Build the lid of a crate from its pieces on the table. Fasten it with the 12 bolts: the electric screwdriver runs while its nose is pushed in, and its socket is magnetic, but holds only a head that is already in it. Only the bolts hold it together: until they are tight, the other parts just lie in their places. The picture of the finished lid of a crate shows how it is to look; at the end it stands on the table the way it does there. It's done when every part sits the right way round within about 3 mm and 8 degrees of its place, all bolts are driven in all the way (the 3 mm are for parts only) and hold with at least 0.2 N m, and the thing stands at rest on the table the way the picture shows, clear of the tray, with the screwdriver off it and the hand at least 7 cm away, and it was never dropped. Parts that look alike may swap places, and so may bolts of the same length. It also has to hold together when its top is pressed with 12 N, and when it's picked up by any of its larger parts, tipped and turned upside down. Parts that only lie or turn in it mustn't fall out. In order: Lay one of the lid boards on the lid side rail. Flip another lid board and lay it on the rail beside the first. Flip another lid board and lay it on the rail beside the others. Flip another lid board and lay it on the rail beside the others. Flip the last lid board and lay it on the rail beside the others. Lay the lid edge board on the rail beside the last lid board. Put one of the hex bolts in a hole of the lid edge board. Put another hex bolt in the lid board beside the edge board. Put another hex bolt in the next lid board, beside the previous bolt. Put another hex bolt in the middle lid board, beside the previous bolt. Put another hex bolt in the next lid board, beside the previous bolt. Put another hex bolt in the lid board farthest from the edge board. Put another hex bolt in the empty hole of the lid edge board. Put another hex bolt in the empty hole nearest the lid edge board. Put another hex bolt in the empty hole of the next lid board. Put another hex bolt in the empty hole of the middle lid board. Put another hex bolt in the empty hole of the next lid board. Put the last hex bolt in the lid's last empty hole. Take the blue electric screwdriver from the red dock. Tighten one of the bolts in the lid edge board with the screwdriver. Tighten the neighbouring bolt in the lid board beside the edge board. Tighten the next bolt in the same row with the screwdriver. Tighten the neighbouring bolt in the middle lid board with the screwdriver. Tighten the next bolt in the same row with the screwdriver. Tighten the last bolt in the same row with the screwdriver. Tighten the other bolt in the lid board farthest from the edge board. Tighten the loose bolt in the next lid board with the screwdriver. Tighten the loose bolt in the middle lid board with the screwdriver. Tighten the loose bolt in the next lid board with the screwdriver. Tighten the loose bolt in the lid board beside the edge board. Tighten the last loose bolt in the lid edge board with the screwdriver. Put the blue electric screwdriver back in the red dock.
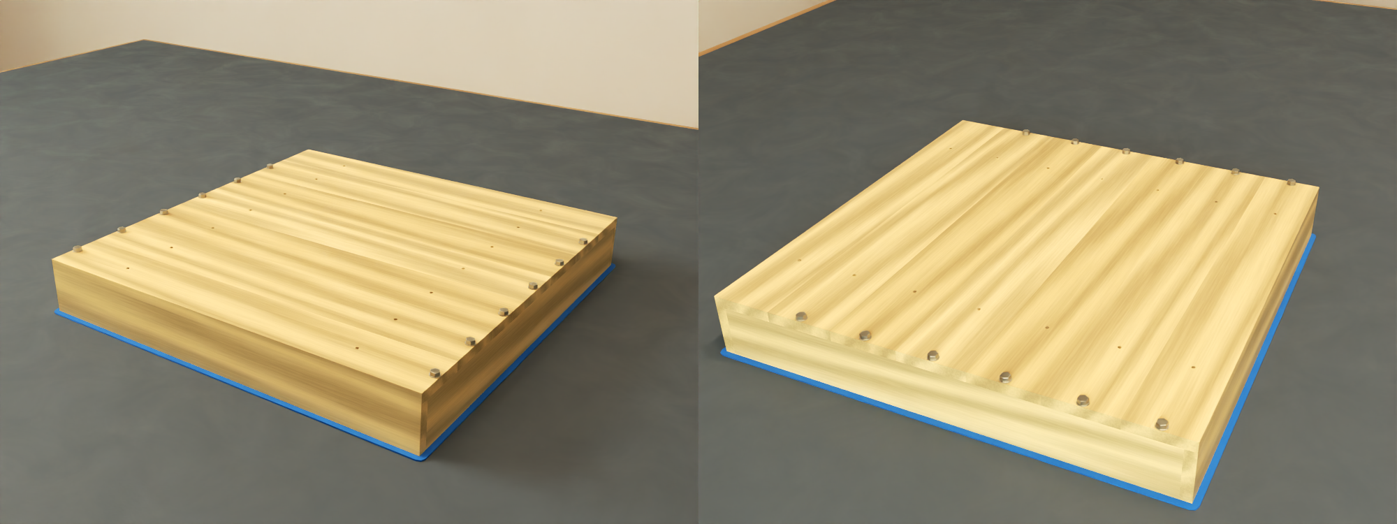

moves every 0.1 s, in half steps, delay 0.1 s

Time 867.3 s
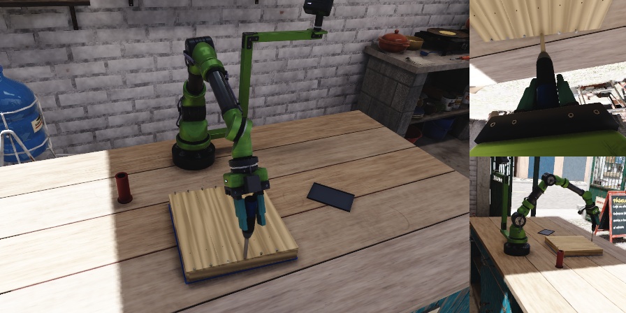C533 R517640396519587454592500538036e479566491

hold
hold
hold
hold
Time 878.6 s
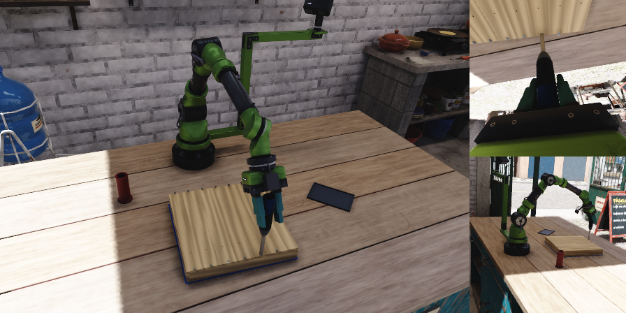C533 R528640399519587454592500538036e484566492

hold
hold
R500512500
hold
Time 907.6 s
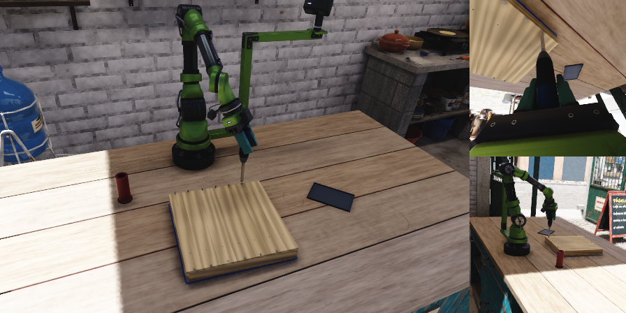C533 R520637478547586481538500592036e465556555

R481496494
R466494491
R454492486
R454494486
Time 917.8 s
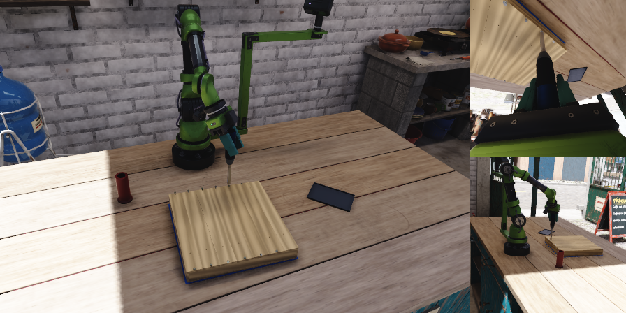C533 R509637475547586481538500592036e464556555

R458492489
R454492486
R465496489
R481504494
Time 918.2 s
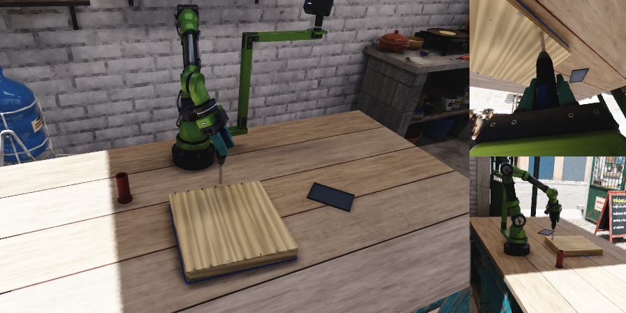C533 R501636473547586481538500592036e464556554

R492510498
R497512499
R500512500
R500512500
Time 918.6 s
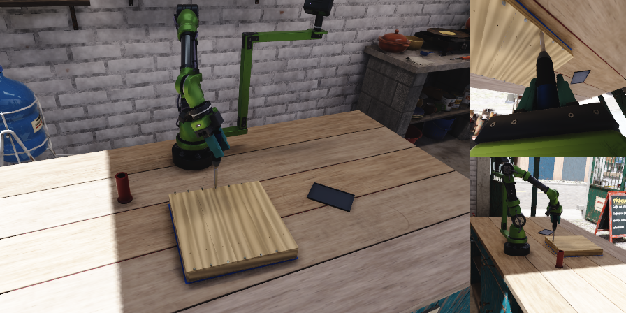C533 R498638472547586481538500592036e464555553

R500512500
R499512503
R499512503
hold
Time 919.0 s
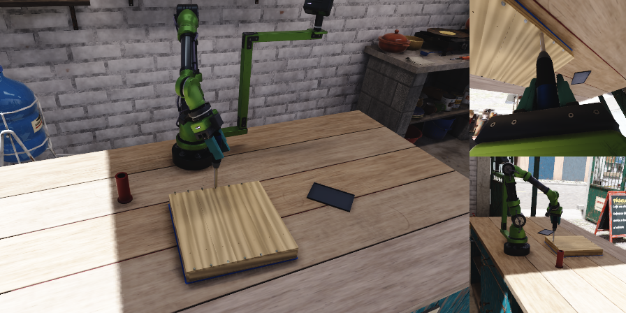C533 R498639471547586481538500592036e464555552

hold
hold
hold
hold
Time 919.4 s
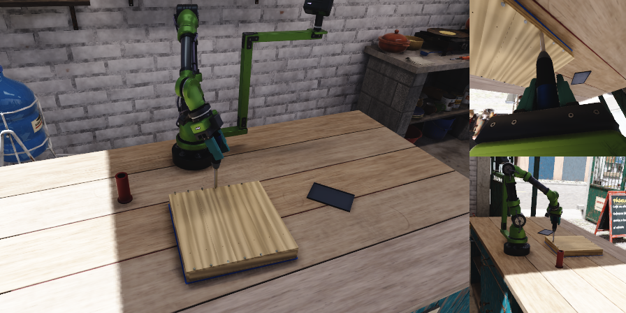C533 R498639472548586481538500592036e464555552

R500508500
hold
hold
hold
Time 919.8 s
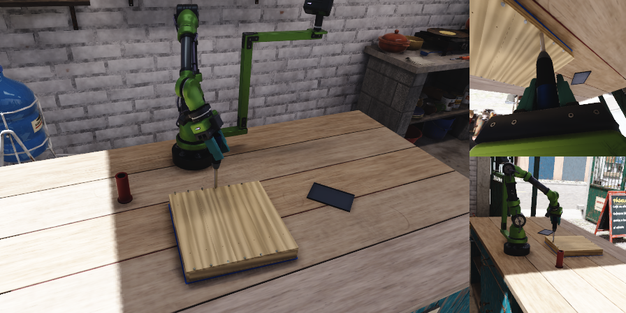C533 R498640471547586481538499592036e464555552

R501506502
hold
hold
R500508500
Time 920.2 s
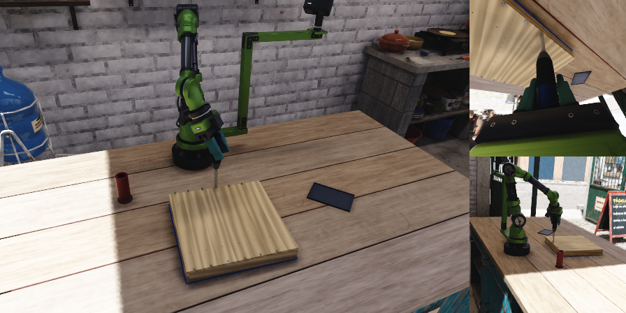C533 R498639471547586481538500592036e464555552

hold
hold
hold
hold
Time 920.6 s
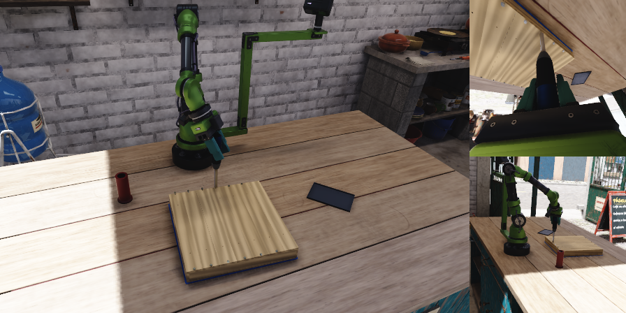C533 R498640471547586481538499592036e464555551

R501508502
hold
hold
hold
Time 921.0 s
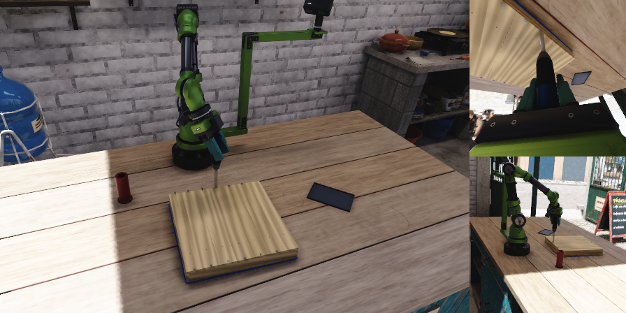C533 R498640471547586481538499592036e464555551

hold
hold
R498508501
hold
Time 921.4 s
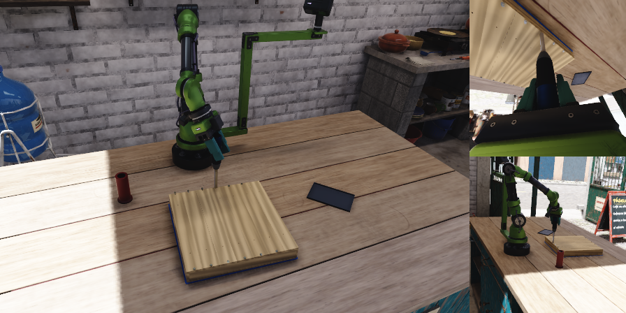C533 R498640471547586481538500592036e464555551

hold
R501508502
hold
hold
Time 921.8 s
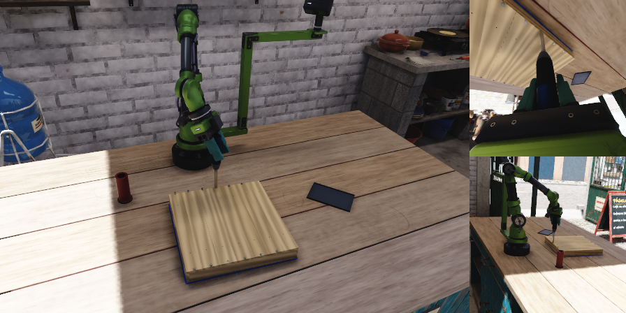C533 R498640471548586481538499592036e464555551

hold
hold
hold
R501508502
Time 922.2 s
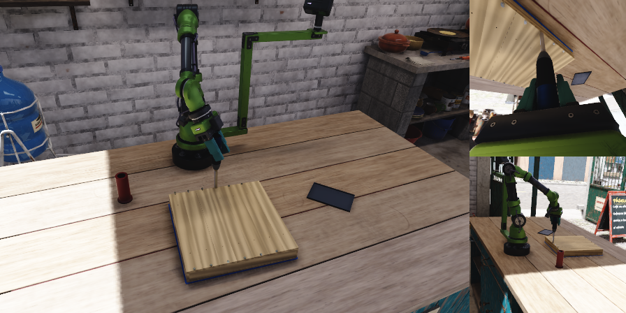C533 R498640472547586481538500592036e464555551

hold
hold
hold
hold
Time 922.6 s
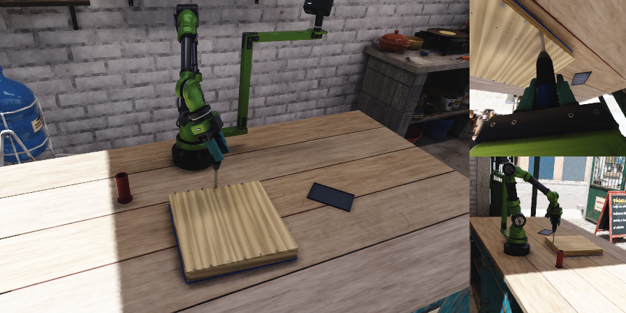C533 R498640472547586481538500592036e464555551

R500508500
hold
hold
hold
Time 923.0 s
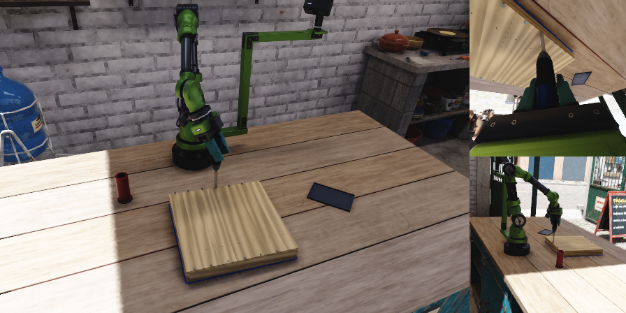C533 R498641471547586481538499592036e464555551

hold
hold
hold
hold
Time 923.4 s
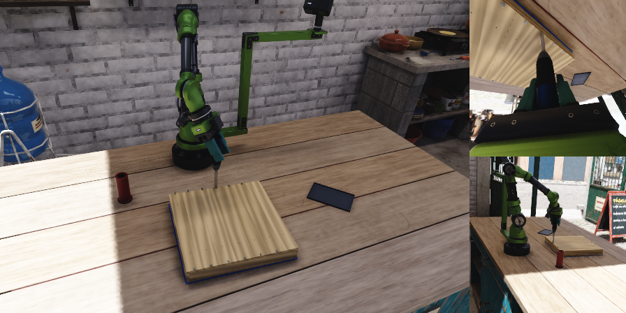C533 R498641471547586481538499592036e464555551

hold
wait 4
R501500502
R499492503
R499486503
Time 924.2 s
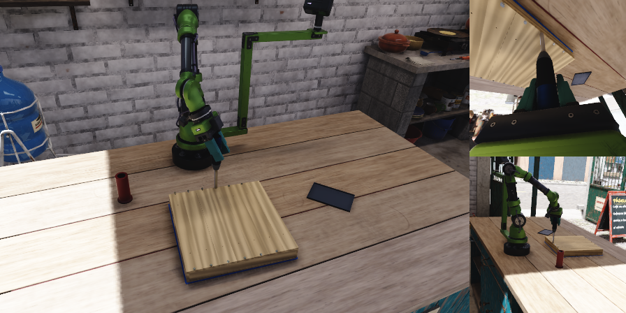C533 R498640471547586481538500592036e464555551

R498482501
R500482500
hold
hold
